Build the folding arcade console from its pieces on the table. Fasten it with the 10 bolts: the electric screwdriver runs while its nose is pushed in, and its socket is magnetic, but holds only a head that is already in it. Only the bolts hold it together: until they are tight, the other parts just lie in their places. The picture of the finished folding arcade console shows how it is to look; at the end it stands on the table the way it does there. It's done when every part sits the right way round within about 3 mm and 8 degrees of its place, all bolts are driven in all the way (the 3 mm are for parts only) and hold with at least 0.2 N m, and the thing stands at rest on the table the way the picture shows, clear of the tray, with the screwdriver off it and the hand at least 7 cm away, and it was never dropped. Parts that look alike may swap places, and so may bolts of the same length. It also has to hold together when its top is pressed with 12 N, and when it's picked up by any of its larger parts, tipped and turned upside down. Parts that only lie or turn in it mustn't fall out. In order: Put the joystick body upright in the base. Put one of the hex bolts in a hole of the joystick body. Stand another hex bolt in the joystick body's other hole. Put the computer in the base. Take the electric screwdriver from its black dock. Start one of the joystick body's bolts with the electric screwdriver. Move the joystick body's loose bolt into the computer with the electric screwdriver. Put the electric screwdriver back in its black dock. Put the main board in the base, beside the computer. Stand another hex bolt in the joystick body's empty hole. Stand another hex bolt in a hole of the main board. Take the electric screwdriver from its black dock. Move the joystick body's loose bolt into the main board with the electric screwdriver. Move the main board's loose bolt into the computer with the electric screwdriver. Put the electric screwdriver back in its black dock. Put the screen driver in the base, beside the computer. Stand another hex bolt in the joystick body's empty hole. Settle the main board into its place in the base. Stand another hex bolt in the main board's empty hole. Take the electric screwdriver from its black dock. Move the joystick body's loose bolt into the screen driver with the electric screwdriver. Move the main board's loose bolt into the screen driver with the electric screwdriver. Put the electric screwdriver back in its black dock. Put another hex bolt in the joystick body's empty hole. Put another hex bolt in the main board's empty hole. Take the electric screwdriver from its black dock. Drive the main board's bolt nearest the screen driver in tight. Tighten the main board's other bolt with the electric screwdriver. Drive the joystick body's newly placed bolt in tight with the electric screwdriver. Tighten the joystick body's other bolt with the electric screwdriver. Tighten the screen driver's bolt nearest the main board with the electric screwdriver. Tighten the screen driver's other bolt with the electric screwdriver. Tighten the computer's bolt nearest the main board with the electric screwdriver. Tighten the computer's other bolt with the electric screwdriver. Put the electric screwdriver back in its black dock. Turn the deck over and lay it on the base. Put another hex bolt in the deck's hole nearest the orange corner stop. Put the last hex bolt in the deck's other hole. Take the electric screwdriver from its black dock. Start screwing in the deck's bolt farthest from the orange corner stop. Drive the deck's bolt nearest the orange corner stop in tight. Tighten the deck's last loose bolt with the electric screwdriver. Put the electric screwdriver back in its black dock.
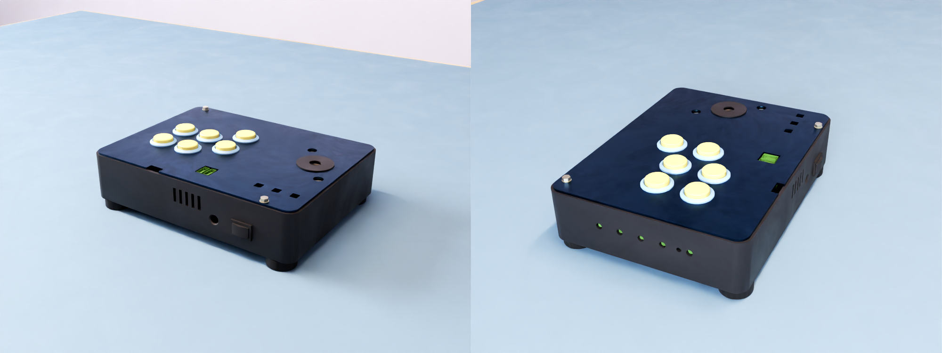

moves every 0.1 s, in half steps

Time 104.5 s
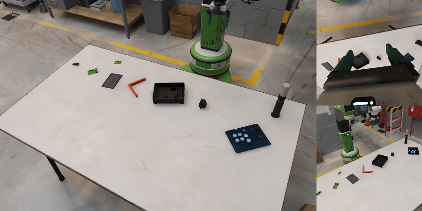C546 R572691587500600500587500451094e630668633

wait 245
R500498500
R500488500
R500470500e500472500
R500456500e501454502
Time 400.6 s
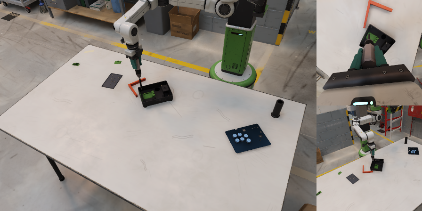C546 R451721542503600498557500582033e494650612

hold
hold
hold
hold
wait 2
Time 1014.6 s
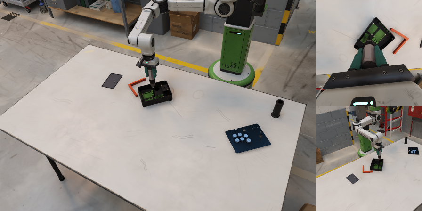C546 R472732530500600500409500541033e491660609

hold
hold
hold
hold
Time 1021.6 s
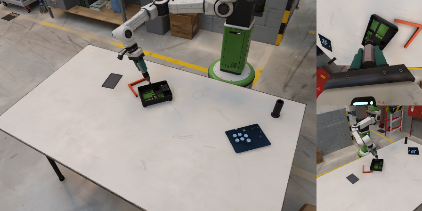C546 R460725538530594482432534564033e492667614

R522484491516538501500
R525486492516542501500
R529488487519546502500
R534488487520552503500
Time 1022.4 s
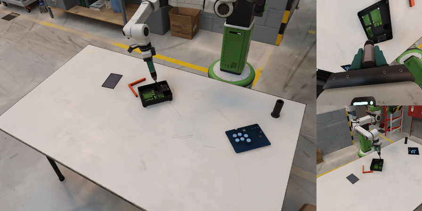C546 R474720533513599492498509600033e493653616

R536488486514560506500
R534488487513556507500
R530490489511550508500e499474485
R527492491508542507500
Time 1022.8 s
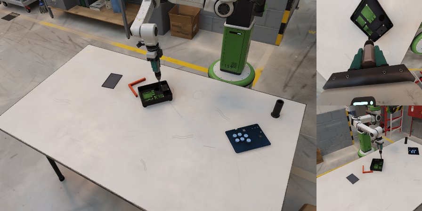C546 R481719530505600497536501593033e493646613

R521492492504532504500
R516492496504524504500
R513496498504520503500
R512500496502516504500
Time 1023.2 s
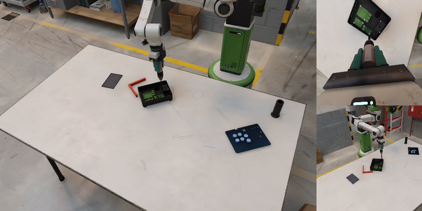C546 R484718529502600499552500585033e493643610

R508504498502514504500
R506504499501510502500
hold
hold
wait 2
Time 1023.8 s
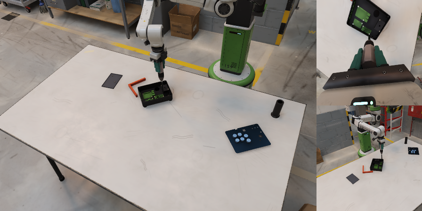C546 R485719529501600500557500582033e493642609

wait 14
R502500499
R502510499
R500522500
R498532501
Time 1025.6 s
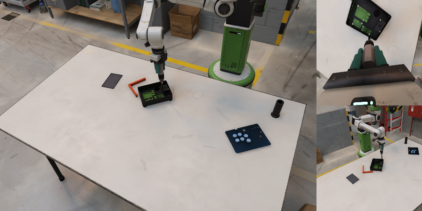C546 R485723529501600500557500582033e492644609

R499534503
R501526502
R500516500
R500506500
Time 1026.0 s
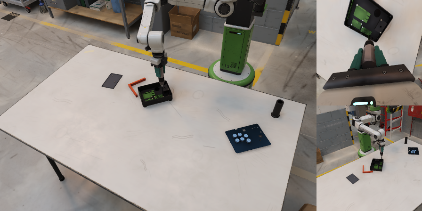C546 R485729529501600500557500582033e492647609

R500502500
hold
R502498499
R502498499
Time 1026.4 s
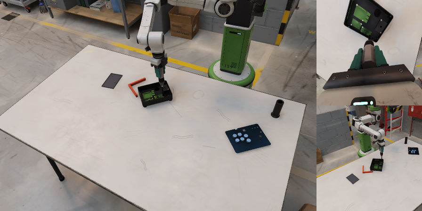C546 R485729529501600500557500582033e491647608

hold
hold
R500498500
R500500500
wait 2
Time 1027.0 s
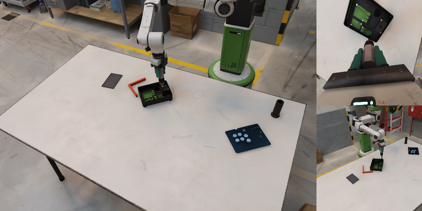C546 R485730529501600500557500582033e491648608

hold
hold
hold
hold
hold
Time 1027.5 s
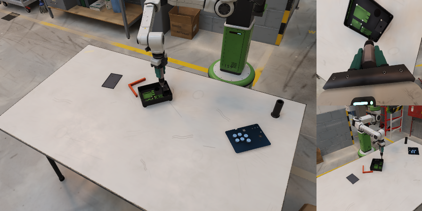C546 R485730529501600500557500582033e491648608

R500500500
R500506500
R500510500
R501514502
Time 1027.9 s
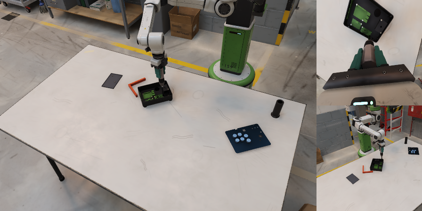C546 R485730529501600500557500582033e491648608

R501516502
R501520502
R500524500
R501526502
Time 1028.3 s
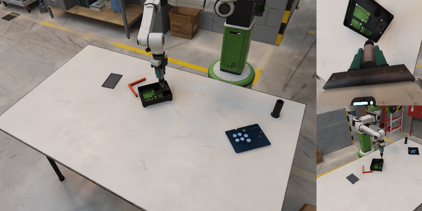C546 R485731529501600500557500582033e491648608

R501526502
R501522502
hold
hold
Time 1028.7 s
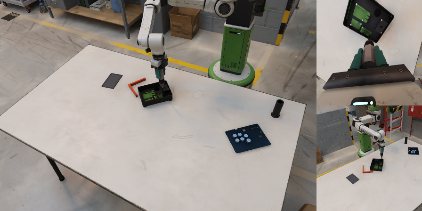C546 R485731529501600500557500582033e491649608

hold
hold
hold
hold
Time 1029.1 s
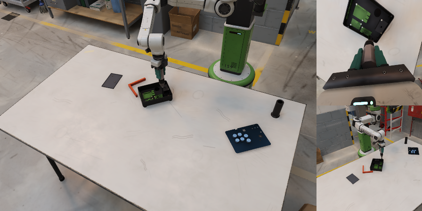C546 R485732529501600500557500582033e491649608

hold
hold
hold
hold
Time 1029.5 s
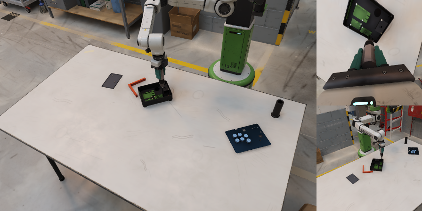C546 R485732529501600500557500582033e491649608

hold
hold
hold
hold
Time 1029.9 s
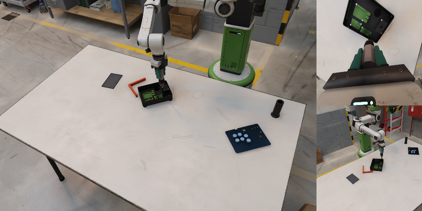C546 R485732529501600500557500582033e491649608

hold
hold
hold
hold
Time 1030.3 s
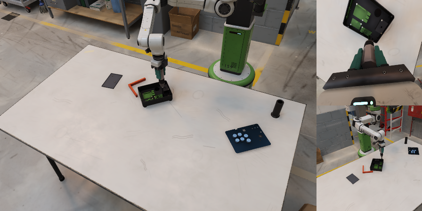C546 R486732529501600500556500583033e491649608

hold
hold
hold
hold
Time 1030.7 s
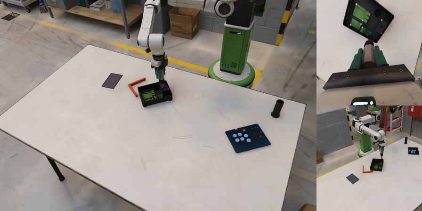C546 R486732529501600500557500582033e491649608

hold
hold
hold
hold
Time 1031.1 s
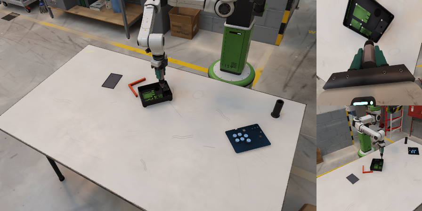C546 R486732529501600500557500582033e491649608

hold
hold
hold
hold
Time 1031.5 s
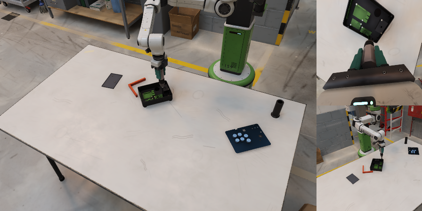C546 R486732529501600500557500582033e491649608

hold
hold
hold
hold
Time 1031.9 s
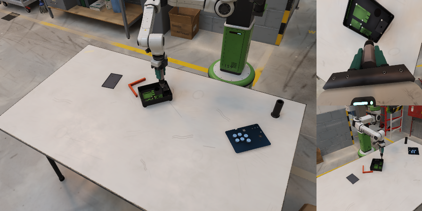C546 R486732529501600500557500582033e491649608

hold
hold
hold
hold
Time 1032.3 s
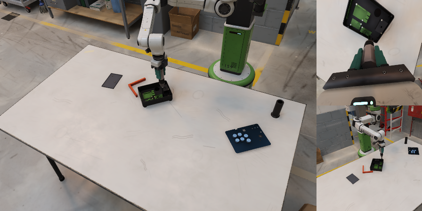C546 R486732529501600500557500582033e491649608

hold
hold
hold
hold
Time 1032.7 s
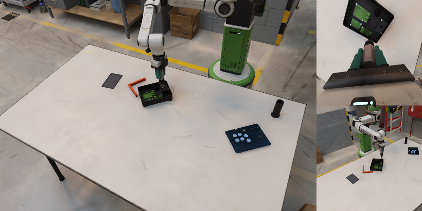C546 R486732529501600500557500582033e491649608

hold
hold
hold
hold
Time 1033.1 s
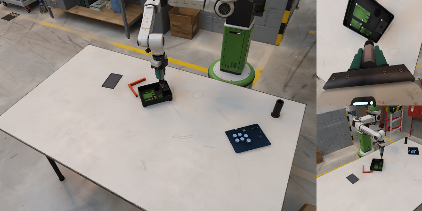C546 R486732529501600500557500582033e491649608

hold
hold
hold
hold
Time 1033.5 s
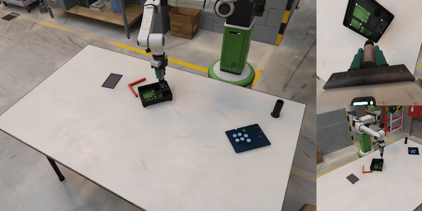C546 R486732529501600500557500582033e491649608

hold
hold
hold
hold
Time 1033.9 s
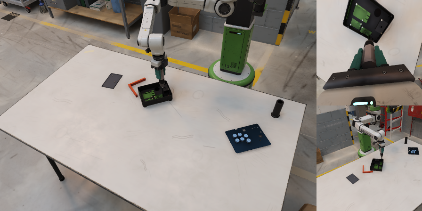C546 R486732529501600500557500582033e491649608

hold
hold
hold
hold
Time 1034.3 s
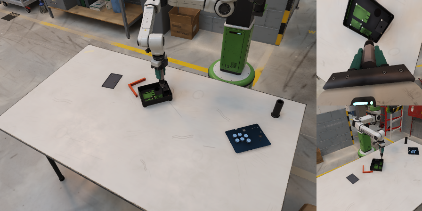C546 R486732529501600500557500582033e491649608

hold
hold
hold
hold
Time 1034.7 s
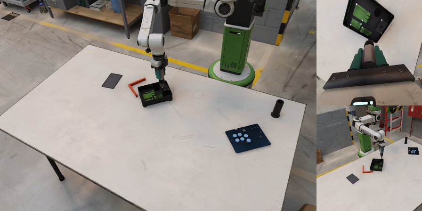C546 R486732529501600500557500582033e491649608

hold
hold
hold
hold
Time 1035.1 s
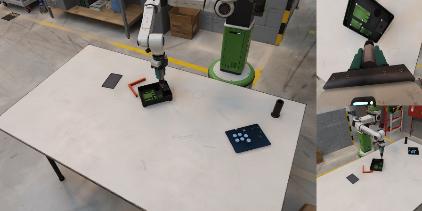C546 R486732529501600500557500582033e491649608

hold
hold
hold
hold
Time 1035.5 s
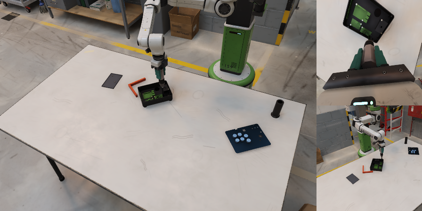C546 R486732529501600500557500582033e491649608

R501512502
R501506502
R501500502
R500494500
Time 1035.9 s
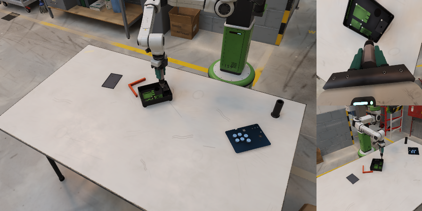C546 R486731529501600500557500582033e491649608

R503496496503500501500
R504500489507500501500
R507502478513500504500
R511502468521500505500
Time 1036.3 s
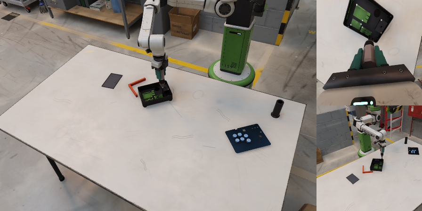C546 R486731527499600505557496582033e490647602

R510506459526500507500
R510508454528500506500
R512510453529500508500
R514514457527500509500
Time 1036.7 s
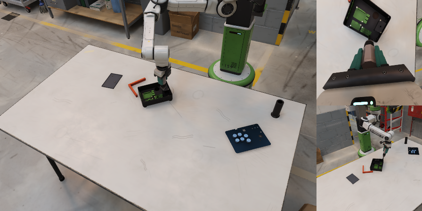C546 R488732517494596527558481579033e490646578

R511514465522500509500
R508512476516500505500
R504508487510500502500
R503502496
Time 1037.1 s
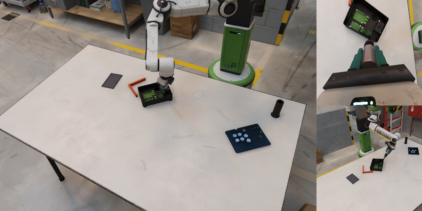C546 R490734511489591541559473576033e492648563

R500498500
R500494500
R503490496
R502484495
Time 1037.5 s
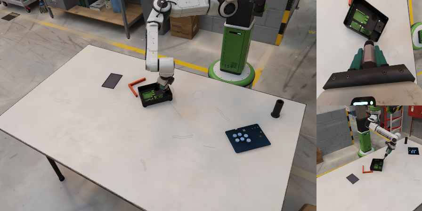C546 R491734511490591540559473576033e492648563

R502476499
R502468504498500501500
R503462519493500499500
R503460537487500496500
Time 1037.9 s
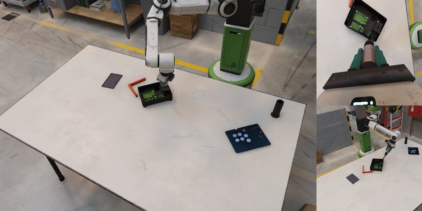C546 R491728512490592538559475577033e492644567

R506462551481500494500
R509466558478500493500
R510472569476500492500
R509474576473500491500
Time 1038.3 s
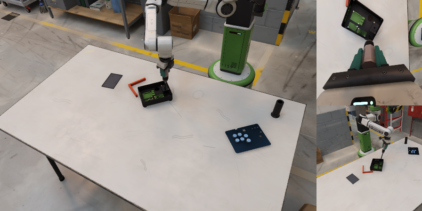C546 R492721525494597522557485580033e491638590

R508476572474500493500
R507480562477500494500
R505486549482500496500
R504490538487500496500
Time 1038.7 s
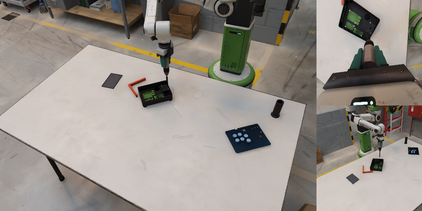C546 R494717538498600505557497582033e495636615

R502496526491500496500
R502504517495500498500
hold
R499500503
